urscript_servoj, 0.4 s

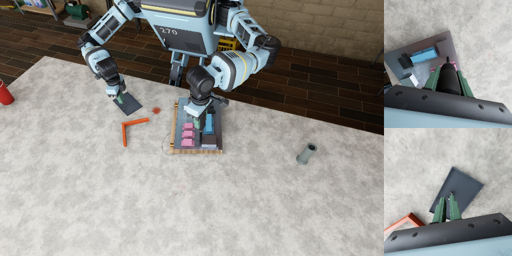R joints 86 36 -62 105 66 -102 137, 490 -178 44, 0 1 -100, -97 -23 0, 10. L joints 121 42 -85 80 -90 96 -65, 597 289 185, 1 0 -100, 97 -23 1, 37. Torso joints 375. Base. Camera 1093 458 857, -55 -23 -81, -34 94 -3
servoj([1.4951, 0.6321, -1.0887, 1.8371, 1.1449, -1.7791, 2.3827]) # right
rq_move(232) # right
servoj([2.1204, 0.7363, -1.4868, 1.3986, -1.5692, 1.6787, -1.1397]) # left
rq_move(169) # left
set_torso([0.375])
set_base([0.000, 0.000, 0.0000])

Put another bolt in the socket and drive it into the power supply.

servoj([2.1213, 0.7160, -1.4889, 1.3704, -1.5671, 1.6855, -1.1473]) # left
rq_move(192) # left
set_base([0.000, 0.000, 0.0001])
